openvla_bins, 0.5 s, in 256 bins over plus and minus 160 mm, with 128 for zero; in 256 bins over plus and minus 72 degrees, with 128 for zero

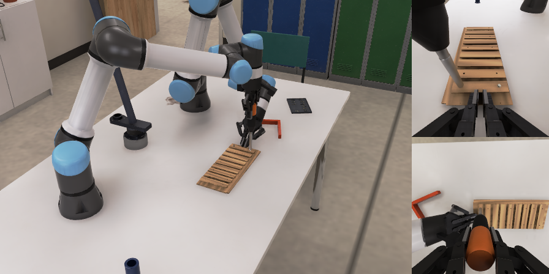R 175 -100 1726, 4 85 52, -47 48 -74, 33. L 163 18 1854, -35 91 -24, -88 -24 41, 8. Camera 1013, -2 -85 -52

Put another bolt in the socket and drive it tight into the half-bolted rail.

127 130 127 128 128 128 44 128 128 128 128 128 128 27
